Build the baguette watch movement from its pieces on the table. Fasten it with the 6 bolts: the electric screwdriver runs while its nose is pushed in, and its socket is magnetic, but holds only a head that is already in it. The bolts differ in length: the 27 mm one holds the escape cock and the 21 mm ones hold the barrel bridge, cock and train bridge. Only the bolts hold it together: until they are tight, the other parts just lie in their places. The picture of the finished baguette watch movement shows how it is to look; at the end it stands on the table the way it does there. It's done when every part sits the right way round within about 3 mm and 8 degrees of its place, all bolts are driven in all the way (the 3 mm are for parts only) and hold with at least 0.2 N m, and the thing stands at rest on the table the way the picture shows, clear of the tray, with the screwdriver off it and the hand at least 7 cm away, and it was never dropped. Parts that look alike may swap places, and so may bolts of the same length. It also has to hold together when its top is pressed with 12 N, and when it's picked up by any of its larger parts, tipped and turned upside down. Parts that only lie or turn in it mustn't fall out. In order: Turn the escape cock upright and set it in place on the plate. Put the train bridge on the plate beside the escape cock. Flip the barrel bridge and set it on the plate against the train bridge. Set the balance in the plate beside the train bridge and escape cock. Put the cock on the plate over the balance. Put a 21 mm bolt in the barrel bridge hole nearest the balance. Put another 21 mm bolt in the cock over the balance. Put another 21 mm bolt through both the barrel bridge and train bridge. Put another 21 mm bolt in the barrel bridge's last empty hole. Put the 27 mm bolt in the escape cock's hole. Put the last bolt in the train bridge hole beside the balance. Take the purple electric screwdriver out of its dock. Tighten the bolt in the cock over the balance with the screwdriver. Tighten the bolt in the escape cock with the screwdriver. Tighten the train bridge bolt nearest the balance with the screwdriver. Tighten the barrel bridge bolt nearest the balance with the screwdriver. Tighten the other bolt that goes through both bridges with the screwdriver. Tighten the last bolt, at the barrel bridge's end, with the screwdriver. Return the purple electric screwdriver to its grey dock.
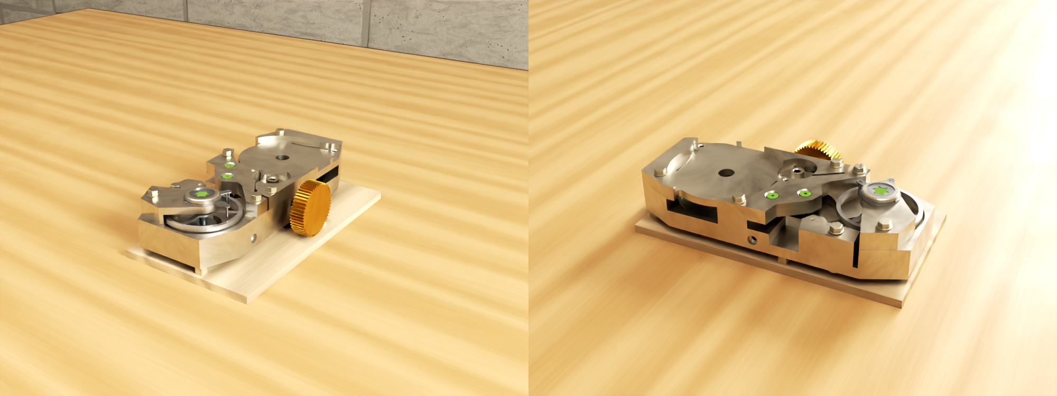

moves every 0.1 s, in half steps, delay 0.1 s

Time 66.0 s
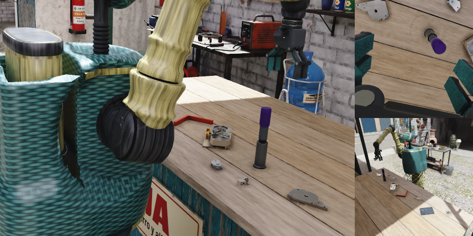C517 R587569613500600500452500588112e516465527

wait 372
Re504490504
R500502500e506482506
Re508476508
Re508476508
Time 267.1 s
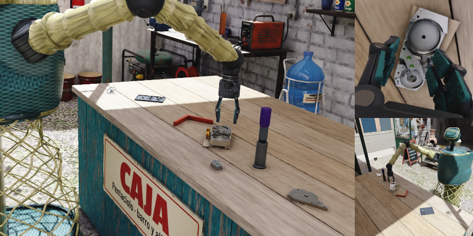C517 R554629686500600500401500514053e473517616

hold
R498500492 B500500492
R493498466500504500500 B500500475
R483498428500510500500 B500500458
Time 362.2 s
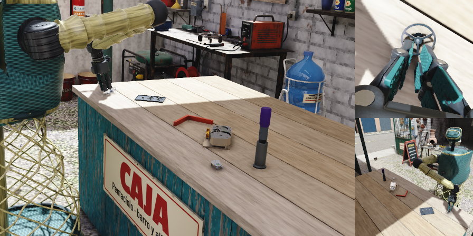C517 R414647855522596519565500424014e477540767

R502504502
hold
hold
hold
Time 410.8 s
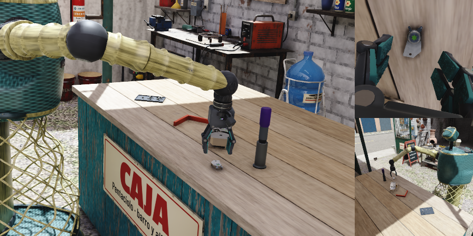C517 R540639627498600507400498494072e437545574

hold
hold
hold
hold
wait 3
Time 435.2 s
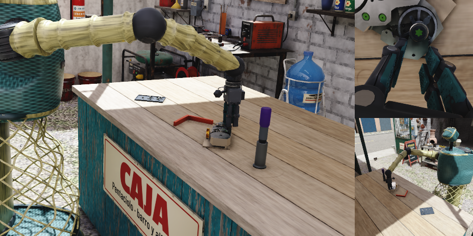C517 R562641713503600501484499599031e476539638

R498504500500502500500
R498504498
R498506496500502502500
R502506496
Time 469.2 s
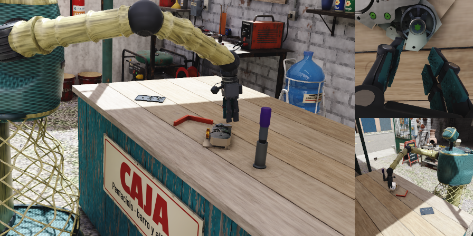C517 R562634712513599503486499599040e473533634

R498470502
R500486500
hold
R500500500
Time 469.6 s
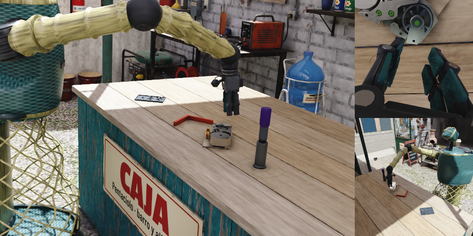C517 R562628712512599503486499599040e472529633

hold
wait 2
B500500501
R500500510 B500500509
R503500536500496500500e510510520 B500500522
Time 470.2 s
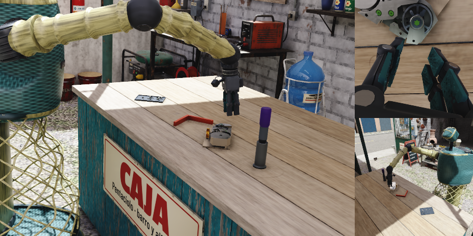C517 R562628713512599503486499599040e472529633

R503500570500490500500 B500500537
R500502592498488500500 B500500549
R494500594498490500500e513512570 B500500560
R488498584500490500500 B500500568
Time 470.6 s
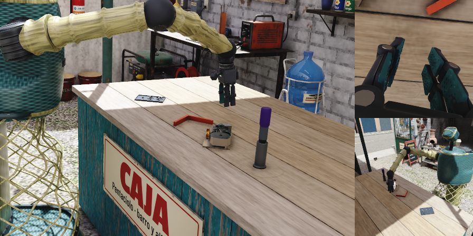C517 R561629755511599505467499595040e483531656

R485500568500490500500 B500500573
R487498550 B500500574
R491498528500496498500 B500500572
R498498504 B500500567
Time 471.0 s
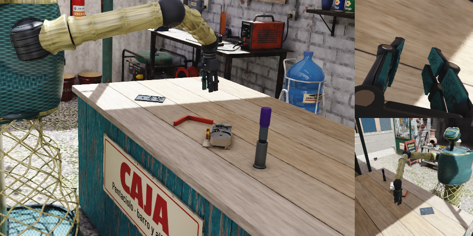C517 R544629814509599507443499583040e493532700

R508498480502502500500e506502480 B500500558
R519500458502506500500 B500500546
R531500439502510500500 B500500534
R541498427500512500500e517494438 B500500519
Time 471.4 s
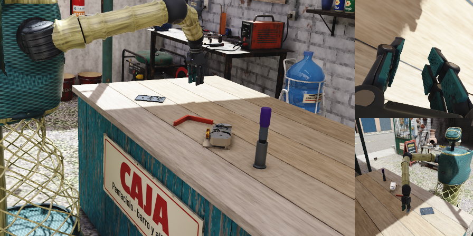C517 R531629841509599509433499574040e496532725

R546498415500512500500
R544500417500510502500
R531498437500508502500e511494448
R515498468500506500500
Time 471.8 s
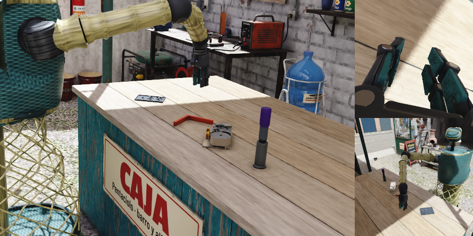C517 R538628829509599509437498578040e500530717

R506500488
R502500494
hold
hold
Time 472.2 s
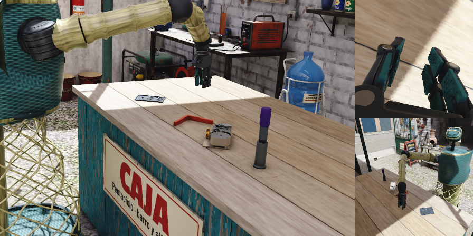C517 R539628825509599509439499579040e501529713

hold
R498500502
R500500500
R496500500500500500540
R480498502498502502540
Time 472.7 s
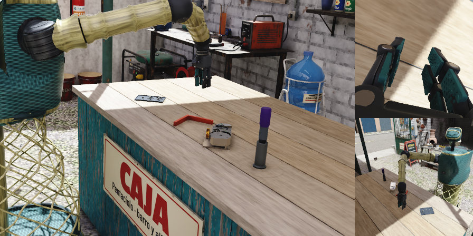C517 R539628825509599509439499579040e501529712

R458498505496502506540
R432498509492504508540
R412498512490506510525e492488520
R398498514490506512500
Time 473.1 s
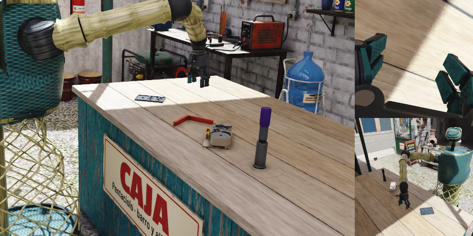C517 R531628826506600506440499580097e499527714

R394500514490506514500
R392500514490508514500e489492528
R392500516490508514500
R394498516490508516500
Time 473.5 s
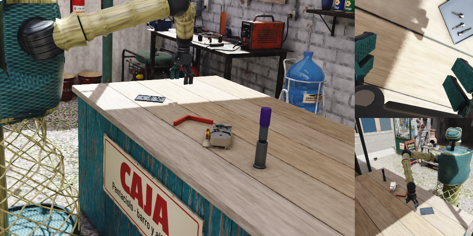C517 R509628829497600499445499583107e497524720

R392496516490506516500e491500532
R390504516490506516500
R398518514490506516500
R416538514492506512500e497526536
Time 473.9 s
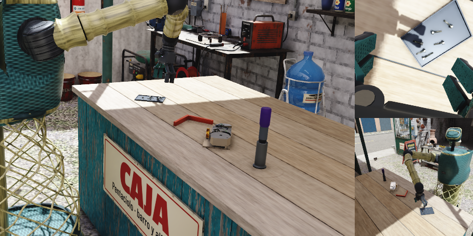C517 R486629832486599492449500586107e495523726

R436552509494506510500
R464552505
R488538502
R496518500
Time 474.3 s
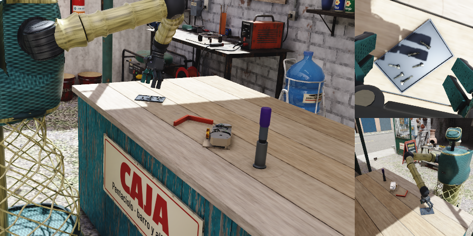C517 R472638834479597488452500588107e494529733

hold
hold
R500500500
hold
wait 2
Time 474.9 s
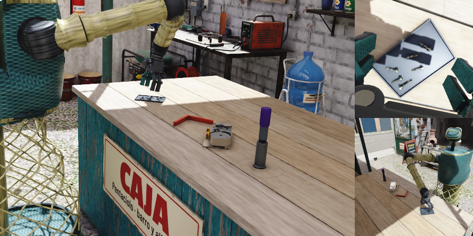C517 R472641834479597489452500588107e494530734

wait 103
R500500500500500500460
R500500500502492496460
R502498500506480490460e498490498
R502498500510472486460
R502498498512470484460
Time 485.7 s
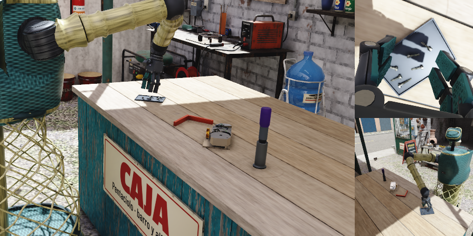C517 R472641834483598489446500584065e494529734

R502498500514470484468
R502498500514470486500e498482488
R502498500514468486500
R502498500516468486500
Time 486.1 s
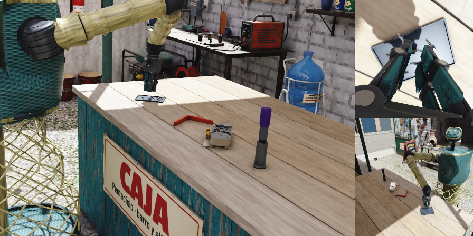C517 R473640834496600496429500570016e493524732

R502496500516470488500e506488476
R502496500518470490500
R502500500518468490500
R502498500518468490500
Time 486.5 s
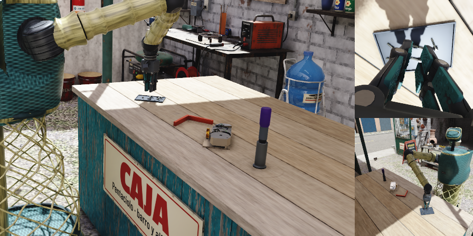C517 R473640834505600509415500552016e494522728

R500498500518470492500e511502466
R502498500520470494500
R502500500520468496500
R500498500520468496500
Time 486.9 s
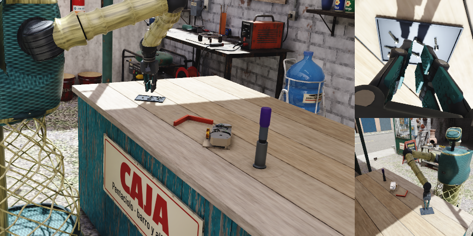C517 R474640834508597524405500531016e496521721

R500498500520470496500e519520454
R500498500520470498500
R502498500522470500500
R500498500522468500500
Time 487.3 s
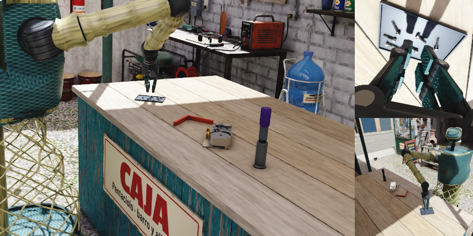C517 R474639834503592539400500508016e499525712

R500498500520468502500e519538450
R502498500520468504500
R502498500520470504500
R500498500520470504500
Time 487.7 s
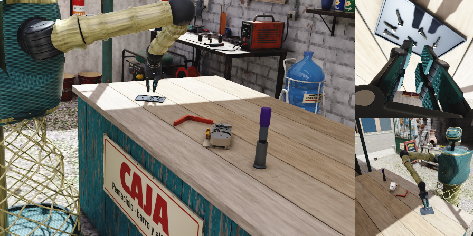C517 R474639834491585551401500484016e503532702

R498498500520468506500
R498498500520468508500e519602440
R500498500520468510500
R500498500520468510500
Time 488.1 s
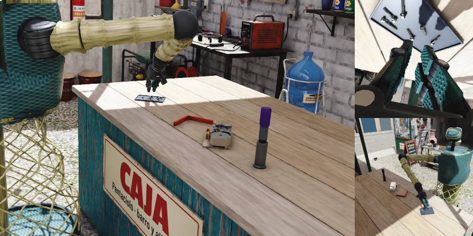C517 R474638834476577559408500462016e507547691

R500498500518468512500
R498500500518468512500
R498502500518470514500
R498504498516470514500
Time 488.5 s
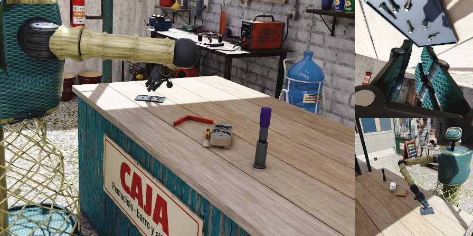C517 R474638834456566561419500441016e508571682

R498508498514468516500
R498512500514468516500e486588516
R498520500512476512500
R498528500506486508500
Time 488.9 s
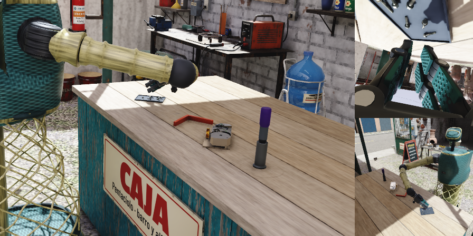C517 R474639833436554555434500424016e506589683

R496522500
hold
R500502500500500500500
R500500500
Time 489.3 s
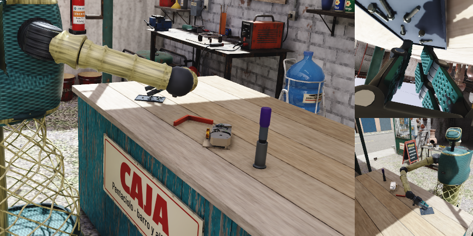C517 R474644833431550553439500421016e504595684

hold
hold
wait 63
R500502500
R498512500
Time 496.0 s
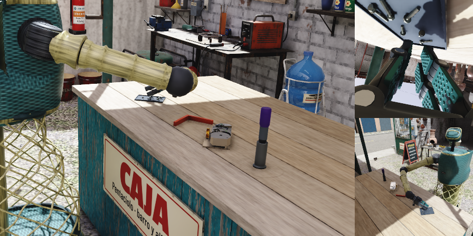C517 R474644833431550553439500420016e504596685

R498520500
R498520500
R500514500
hold
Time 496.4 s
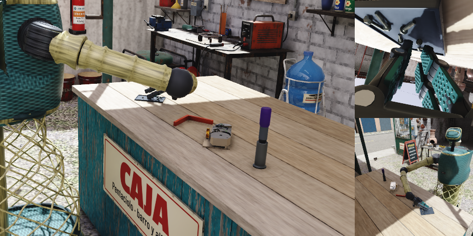C517 R474647833431550552439500420016e504597685

R500502500
hold
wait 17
R500500500500500500483
hold
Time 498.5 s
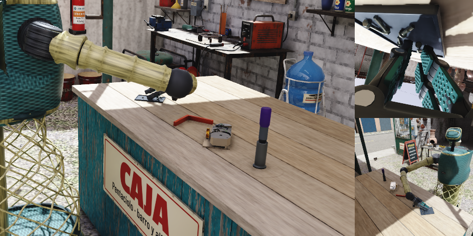C517 R474648833431550553439500421016e504597685

hold
hold
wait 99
R498496500
R500484500
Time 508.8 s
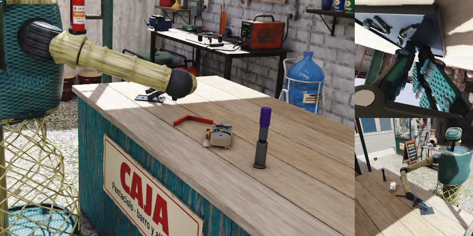C517 R474648833431550553439500421008e504598685

R500468500
R504450496500500498500e506474492
R508436484498500496500
R519428462492502490500
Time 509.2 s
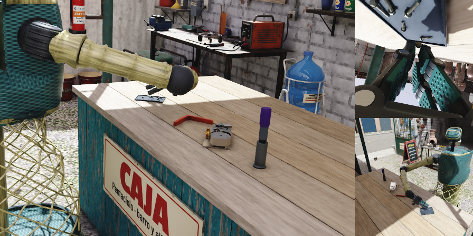C517 R474640832432551553439500421008e505594684

R529434441488502484500e511424450
R539448423484502480500
R542468413482504478500
R548482407480504476500e495430430
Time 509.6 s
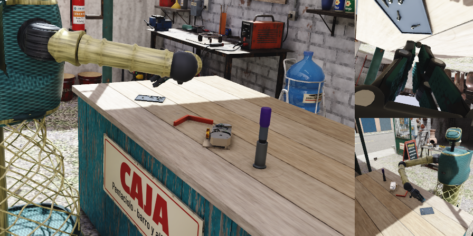C517 R481628819440563549437500422008e507579673

R548494405478504476500
R548500405478504476500e489446436
R548504403478504476500
R550500403480504474500
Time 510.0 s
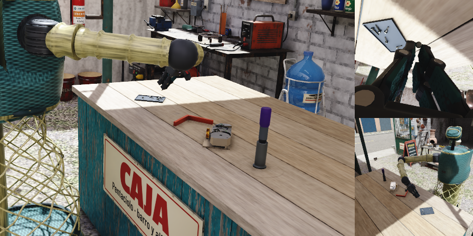C517 R491626799454579541434500425008e505565659

R548504405478502474500e483460444
R550500405478504476500
R550500403476504478500e479470448
R552496403476504476500
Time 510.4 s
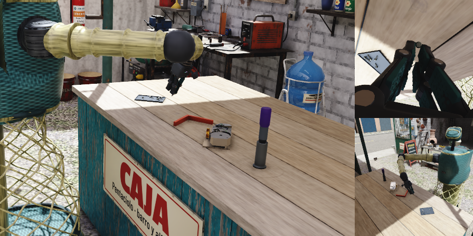C517 R502626778470591529432501427008e501556645

R550502403476504476500
R548500405478504476500e479476452
R548504403476504476500
R550502403476504476500e477486456
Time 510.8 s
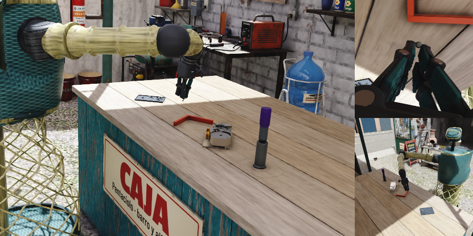C517 R513626757486598515430501429008e496550634

R550500403476504478500
R548498403476504478500
R548496403476506478500e479492460
R546500405474506476500
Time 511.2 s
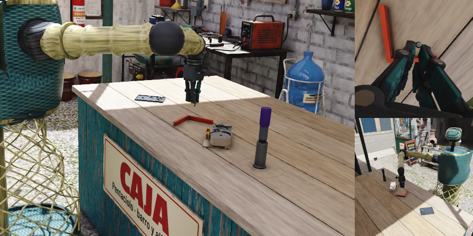C517 R523626737503600499428501431008e491547624

R548504405474504476500
R548512405476504478500e479506466
R548518409476504480500
R542534417478504482500
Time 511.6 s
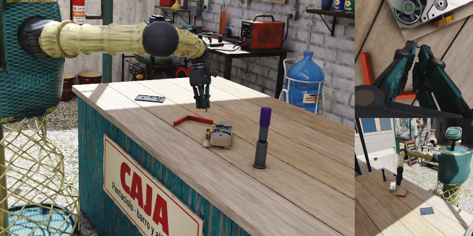C517 R534627717518597482425501433008e486547616

R533544437482504484500e492518486
R517546464490502490500
R506538484
R502520496
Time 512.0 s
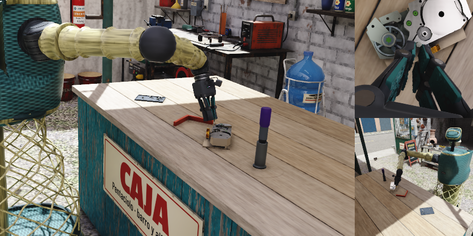C517 R540636705526593472424501435008e484551612

hold
R498500502
hold
hold
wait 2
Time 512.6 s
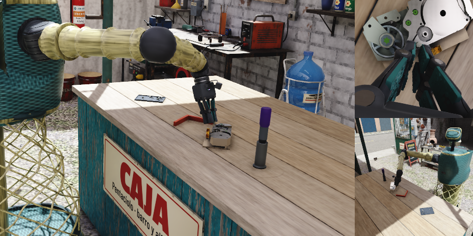C517 R540638705526592472424501435008e485551613

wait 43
R498500500498500500500
R498504500496500500500
R498506502
R498506502
R496506500
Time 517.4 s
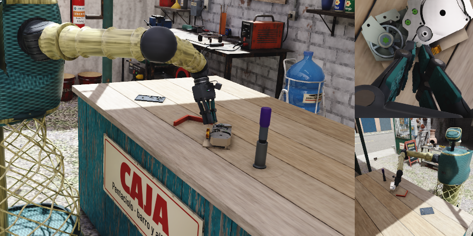C517 R539639705526592470424500435008e485551614

R496504500
hold
R500500498
R502500500
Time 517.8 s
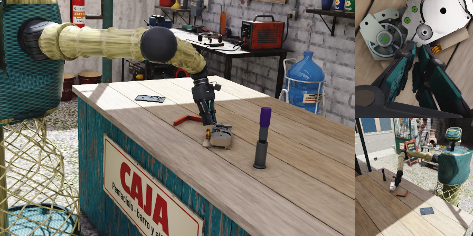C517 R539639705526592470424500435008e485551614

R500500502
hold
R496500500
hold
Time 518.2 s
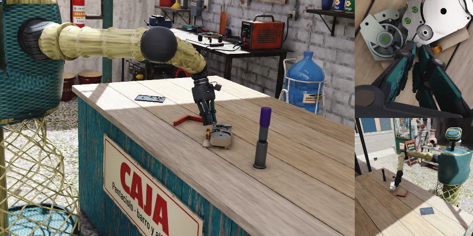C517 R539640705526592470424500435008e485551614

R502500498
R502502500
R500502504
R498502502
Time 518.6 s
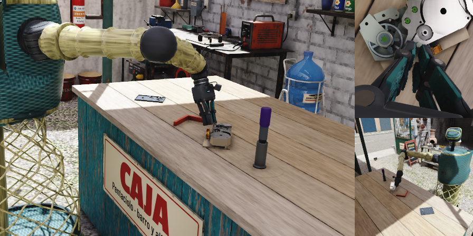C517 R539640705526592470424500435008e485551614

R496500498
R498498498
R502500500
hold
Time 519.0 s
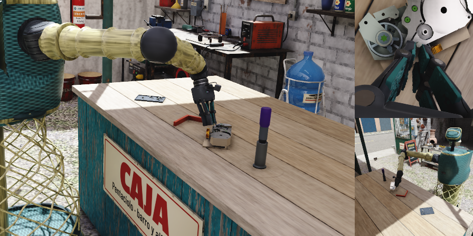C517 R539640705526592471424500435008e485551613

R498500502
hold
R498500500
hold
